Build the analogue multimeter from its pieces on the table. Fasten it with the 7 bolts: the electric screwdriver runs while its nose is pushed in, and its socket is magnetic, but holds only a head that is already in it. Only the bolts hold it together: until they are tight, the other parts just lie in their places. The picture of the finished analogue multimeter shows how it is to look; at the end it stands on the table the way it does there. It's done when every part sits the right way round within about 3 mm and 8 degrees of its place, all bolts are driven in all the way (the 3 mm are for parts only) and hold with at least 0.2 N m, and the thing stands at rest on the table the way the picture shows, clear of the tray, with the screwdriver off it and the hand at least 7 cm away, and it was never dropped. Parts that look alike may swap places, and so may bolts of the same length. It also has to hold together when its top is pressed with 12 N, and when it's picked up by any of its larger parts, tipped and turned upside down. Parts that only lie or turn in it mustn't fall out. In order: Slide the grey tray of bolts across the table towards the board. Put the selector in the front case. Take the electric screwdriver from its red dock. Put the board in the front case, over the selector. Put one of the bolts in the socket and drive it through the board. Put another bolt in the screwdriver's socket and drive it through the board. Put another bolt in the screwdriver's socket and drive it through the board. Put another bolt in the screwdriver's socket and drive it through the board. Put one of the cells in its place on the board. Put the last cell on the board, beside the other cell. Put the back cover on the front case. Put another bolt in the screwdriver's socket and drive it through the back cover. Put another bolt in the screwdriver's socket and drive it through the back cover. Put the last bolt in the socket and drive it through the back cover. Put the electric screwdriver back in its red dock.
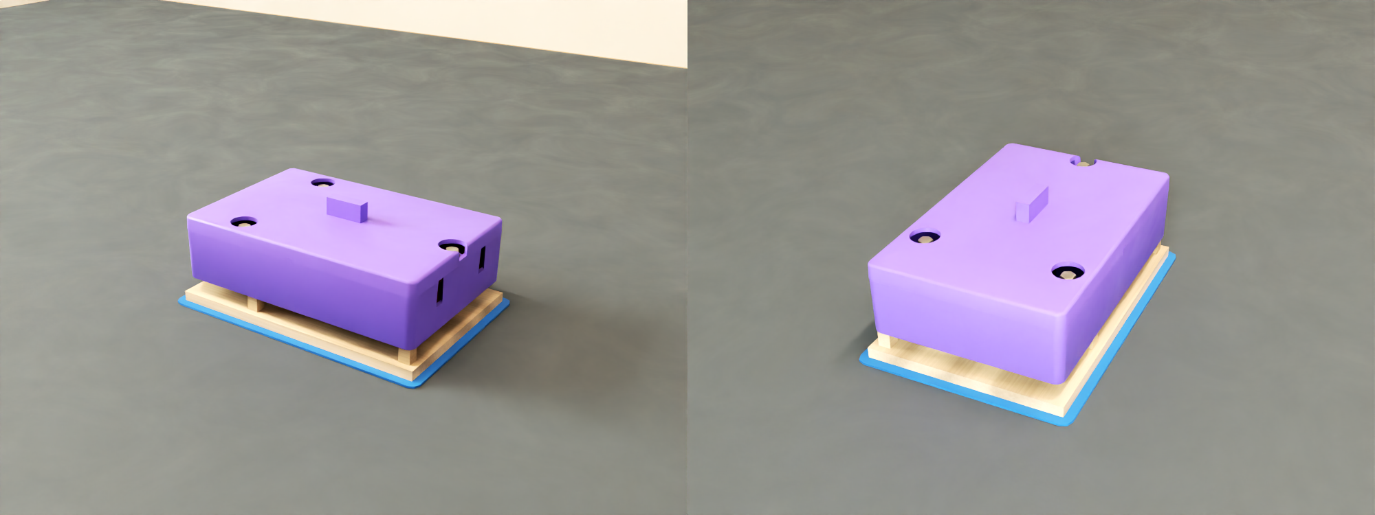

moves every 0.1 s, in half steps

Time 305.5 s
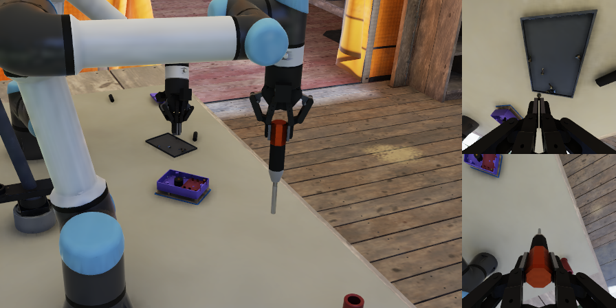C527 R530636549500600500600500493033 L466701685503590456571530564002

R450502592502516501500 L501496487486468516500
R451502590502514501500 L501496487486468516500
R451500590503514499500 L500498489486468518500
R453500591502514501500 L501498487486470518500
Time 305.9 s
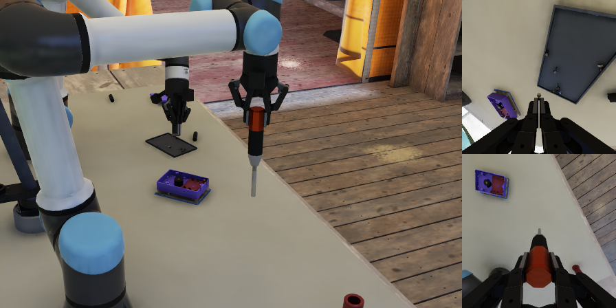C527 R519637568501600500598499481033 L466700682503585447549545575002

R451498594502516501500 L503498488486470518500
R450498592502516501500 L503498488486470518500
R448496591502514501500 L502498490485470519500
R450500592502514501500 L501500487487472520500
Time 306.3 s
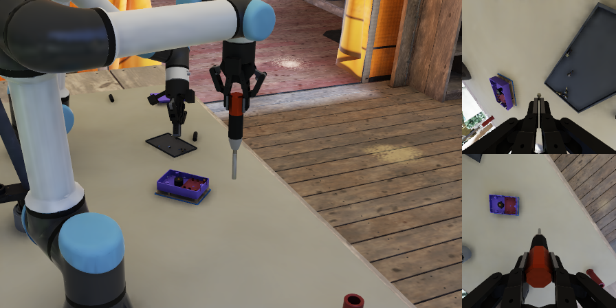C527 R508636588501600499595499470033 L466699680504580440524558578002

R455502591502516501500 L503500488487472520500
R453504591502516501500 L501500487486472522500
R451504590502514501500 L501500487483472523500
R451504590502514501500 L501502487485474524500
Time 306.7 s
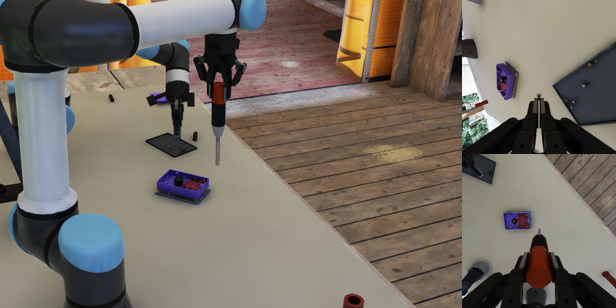C527 R497638608501600499591499459033 L467700677505573432497568573002

R452502588502516501500 L503502488486476522500
R451502590502516501500 L501500487485476524500
R449502593502514501500 L501498487485474524500
R450500592500514500500 L501500487485476524500
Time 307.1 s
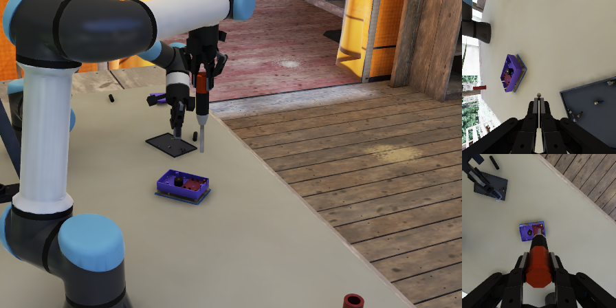C527 R486639628500600500586499449033 L467700674506567426471572563002

R447498593500516500500 L503500488484476526500
R448500591502516501500 L503500488485476528500
R449502589502514501500 L503500488486478527500
R456504579502512501500 L501500487486478527500
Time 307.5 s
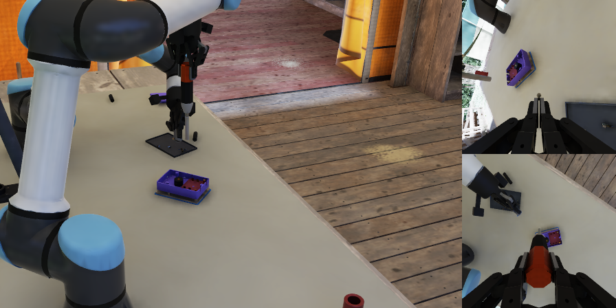C527 R474639647501600499580499439033 L468700671506559420447570548002

R463506567502512501500 L500500489483478528500
R476510548502508501500 L500498489483480528500
R488514527500504500500 L503498488485482528500
R495510511 L501500487486482531500
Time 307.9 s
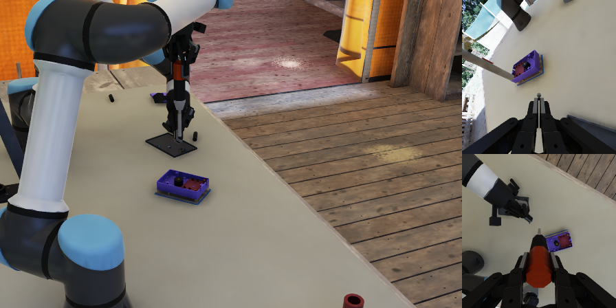C527 R470642656500600499576499435033 L468699669506551414426560531002

R501502503502502501500 L501500487484482530500
L501500487484482530500
L501500487484484530500
L501500487484486530500
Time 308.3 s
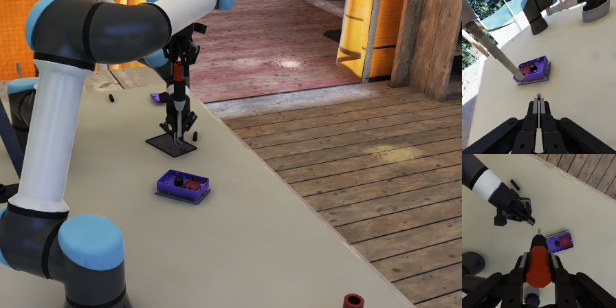C527 R470642656500600500576500435033 L468699666507543410411544514002

L501500487483484532500
L503500488486486531500
L503500488485486533500
L501498487483488532500
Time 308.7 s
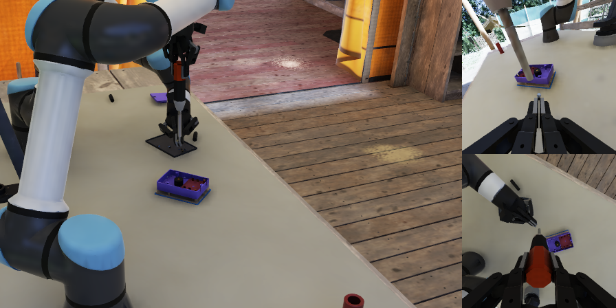C527 R470642656500600500576500435033 L469699663507534406402521500002

L499498488483488532500
L500500489487490529500
L502500490489492524500
L501498487493496515500
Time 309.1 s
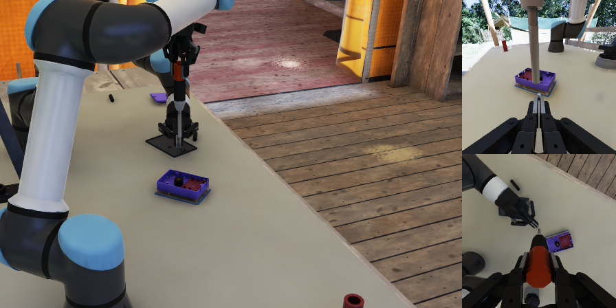C527 R470642656500600500576500435033 L469699661508527404400501492002

L501498483496498505500
L500500485
L501500494500500500500
hold
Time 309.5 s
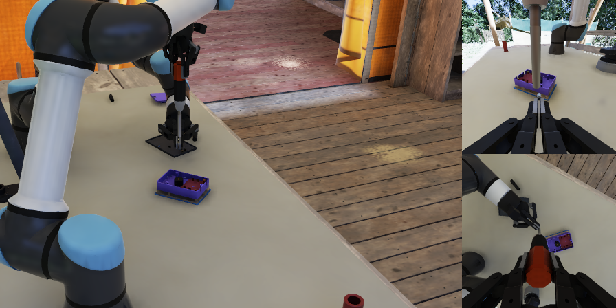C527 R470642656500600500576500435033 L469699659508526404400500492002

hold
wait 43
R498502499
R496506498
R495510498
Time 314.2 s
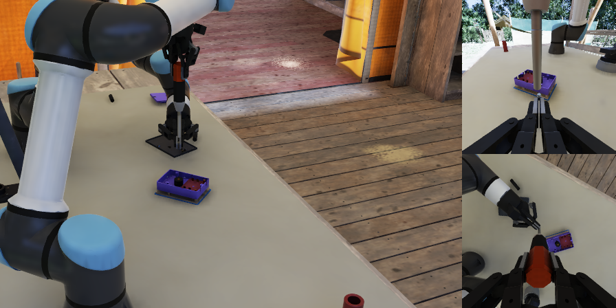C527 R470643656500600500576500435033 L469699659508526404400500492002

R495508498
R496506498
R498504499
R500502500
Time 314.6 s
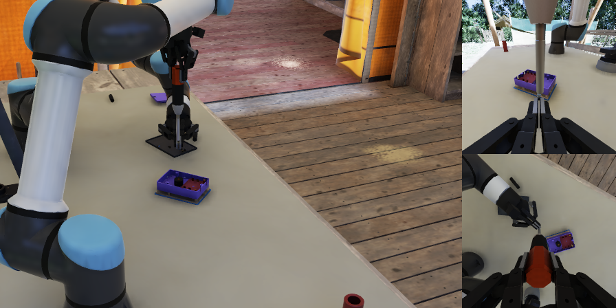C527 R469645656500600500576500435033 L469699659508526404400500492002

hold
R502498501
hold
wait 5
R500500500
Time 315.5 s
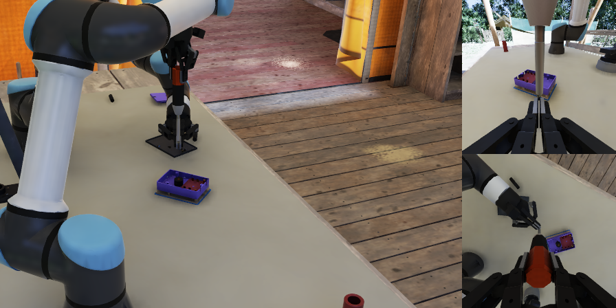C527 R469645656500600500576500435033 L469699659508526404400500492002

R500502500
hold
R500500500
hold
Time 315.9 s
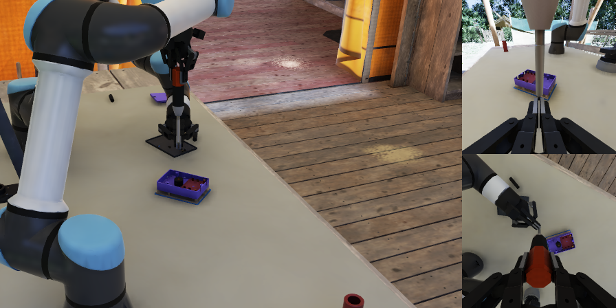C527 R469646656500600500576500435033 L469699659508526404400500492002

R501500498500502500500
R500500500500514500500
R500500500498526499500
R500500500498536499500
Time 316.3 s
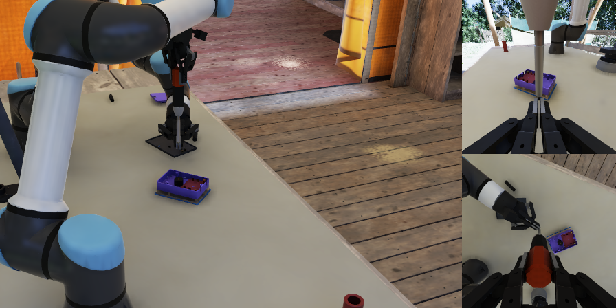C527 R469646656500600500566500425033 L469699659508526404400500492002

R503500499500540500500
R503498499500540500500
R502496501500538500500
R500496500498524499500
